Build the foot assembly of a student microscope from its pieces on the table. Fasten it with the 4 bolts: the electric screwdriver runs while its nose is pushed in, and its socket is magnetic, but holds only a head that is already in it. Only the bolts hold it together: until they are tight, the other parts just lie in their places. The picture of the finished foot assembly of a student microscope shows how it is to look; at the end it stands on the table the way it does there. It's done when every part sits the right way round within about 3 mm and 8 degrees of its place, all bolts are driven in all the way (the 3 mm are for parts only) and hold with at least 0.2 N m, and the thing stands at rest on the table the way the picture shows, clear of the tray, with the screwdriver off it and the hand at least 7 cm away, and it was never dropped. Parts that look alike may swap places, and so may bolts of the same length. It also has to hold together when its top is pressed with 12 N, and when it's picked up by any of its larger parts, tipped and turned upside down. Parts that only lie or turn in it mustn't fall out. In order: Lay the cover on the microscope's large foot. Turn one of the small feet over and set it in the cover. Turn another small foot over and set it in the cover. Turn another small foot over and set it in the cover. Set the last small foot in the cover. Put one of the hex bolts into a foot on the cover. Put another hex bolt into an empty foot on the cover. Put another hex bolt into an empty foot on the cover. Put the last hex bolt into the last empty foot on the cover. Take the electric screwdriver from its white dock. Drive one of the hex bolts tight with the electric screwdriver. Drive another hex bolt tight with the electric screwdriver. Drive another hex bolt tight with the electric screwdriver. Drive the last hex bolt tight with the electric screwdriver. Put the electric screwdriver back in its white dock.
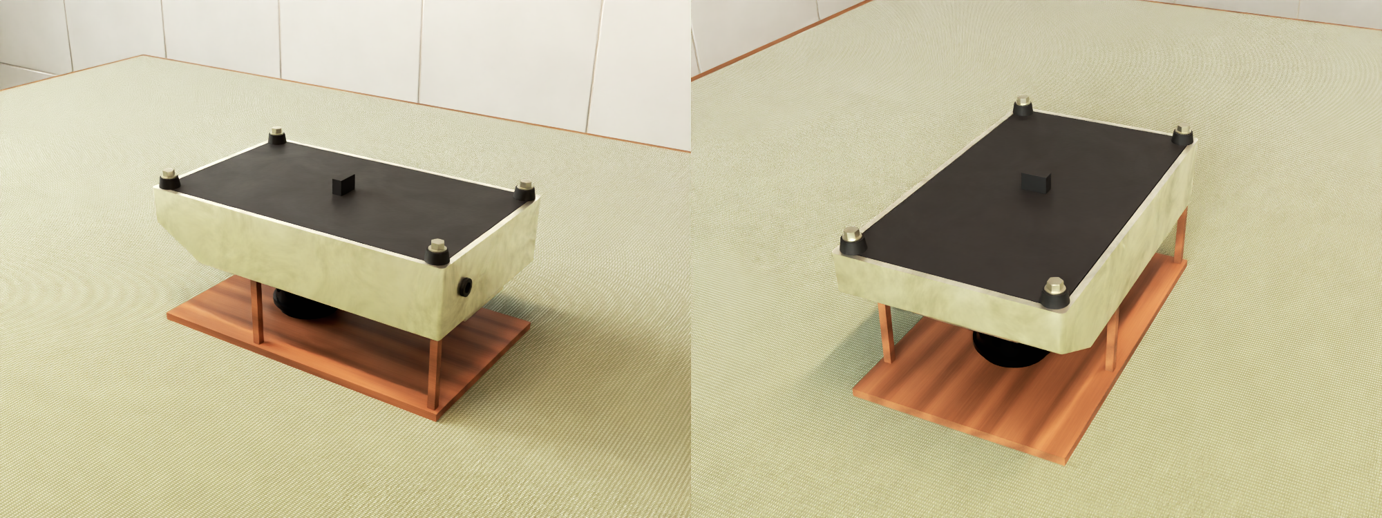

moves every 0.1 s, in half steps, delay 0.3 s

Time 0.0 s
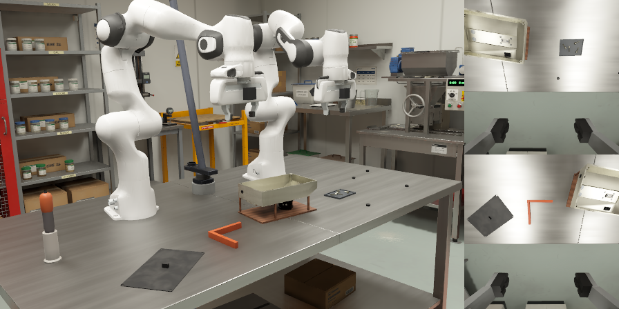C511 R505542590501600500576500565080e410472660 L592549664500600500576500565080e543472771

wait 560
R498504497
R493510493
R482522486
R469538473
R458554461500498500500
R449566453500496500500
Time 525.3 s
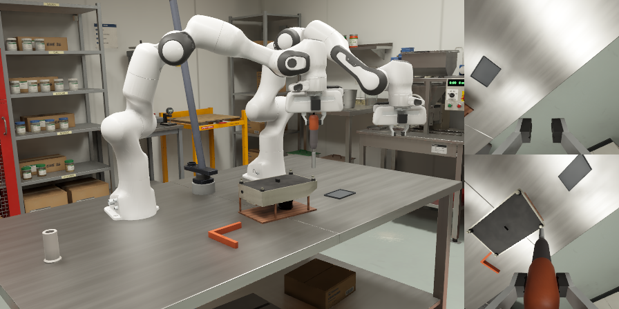C511 R571557656500600500600500497034e453487649 L665578703500600500600500492024e568479755

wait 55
R496502498
R489510498
R484518499
R480524500
R483524497
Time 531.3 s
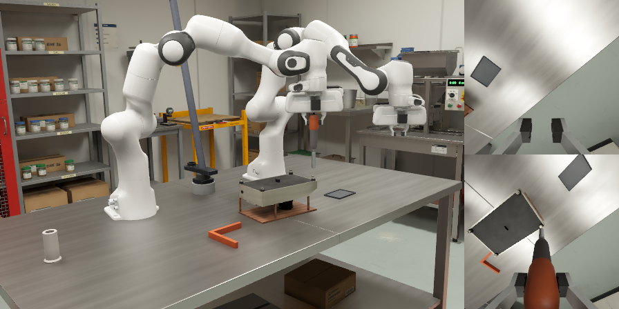C511 R571558656500600500600500497034e453487649 L665578703500600500600500492024e568479755

R490522497
R497516500
R501510502
R504502502
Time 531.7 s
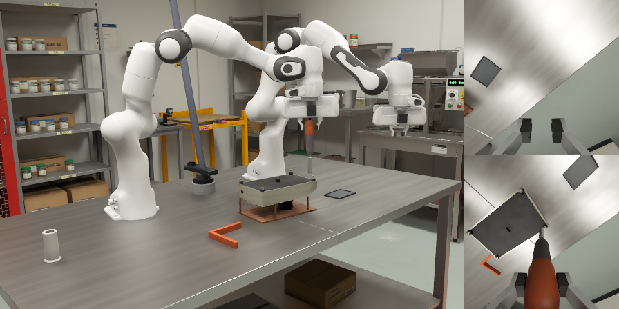C511 R568562656501600500600499497034e450485650 L665578703500600500600500492024e568479755

R506500501
R507498500
R506498501
hold
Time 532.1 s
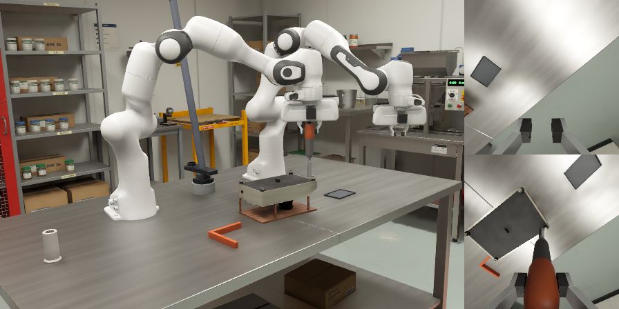C511 R568565656500600500600500497034e451486649 L665578703500600500600500492024e568479755

R503496500
R500494500
R498490501
R501480502500498500500
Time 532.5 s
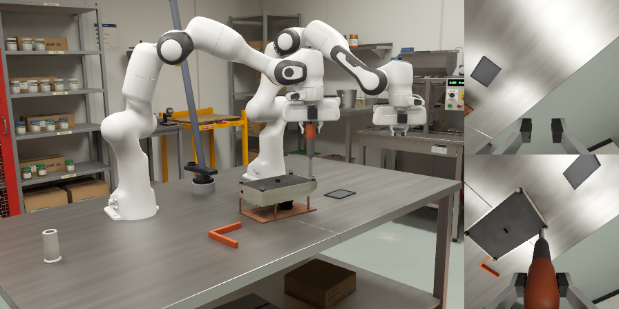C511 R569565656500600500600500497034e452486649 L665578703500600500600500492024e568479755

R510470500
R513466501500496500500
R511472502
R507482500
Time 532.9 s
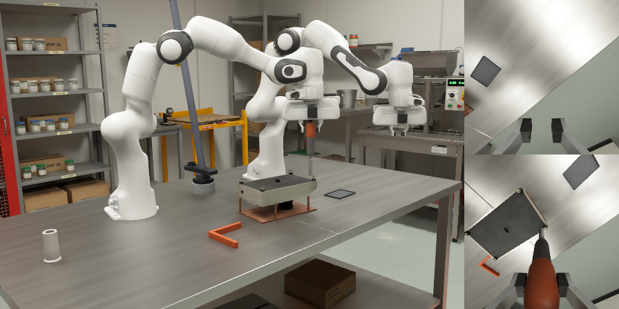C511 R569563656500600500600500498034e452486649 L665578703500600500600500492024e568479755

R503492500
hold
R500498500
hold
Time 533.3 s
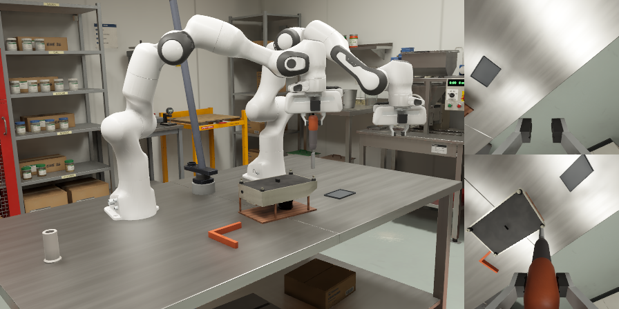C511 R571558656500600500600500500034e453487650 L665578703500600500600500492024e568479755

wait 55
R500500500500498500500
R501506502500488500500
R501516502500478500500
R503524500500470500500
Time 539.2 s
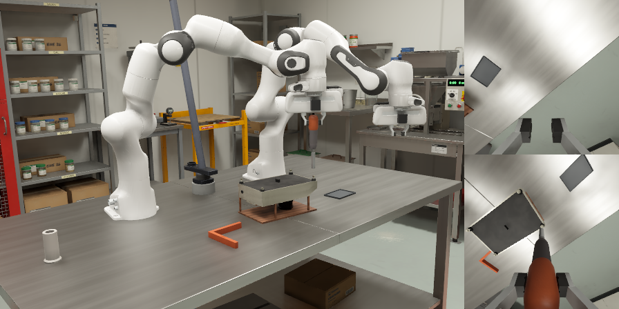C511 R571558656500600500600500500034e453487650 L665578703500600500600500492024e568479755

R502524499500470500500
R502518499500482500500
R500512500499494498500
R500508500
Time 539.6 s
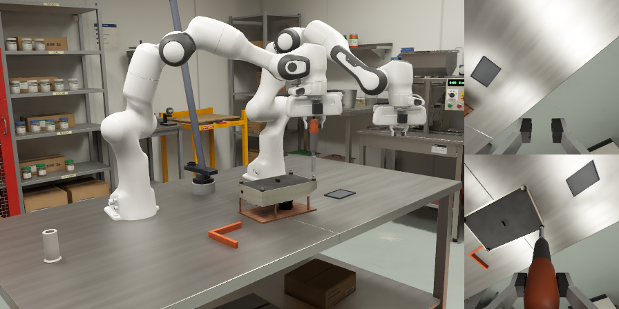C511 R571561656500600500599500514034e453487649 L665578703500600500600500492024e568479755

R500506500
hold
R500504500
hold
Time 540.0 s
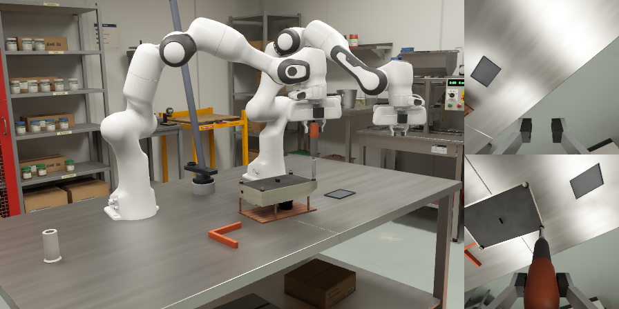C511 R572564656501600500597499522034e454488648 L665578703500600500600500492024e568479755

R500506500
hold
hold
hold
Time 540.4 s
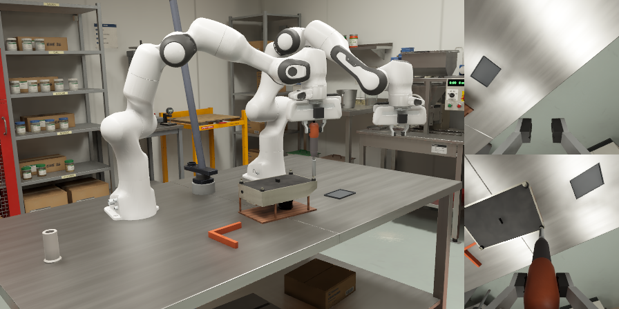C511 R572564656501600500597499522034e454488648 L665578703500600500600500492024e568479755

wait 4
R500506500
R500510500
hold
R500510500
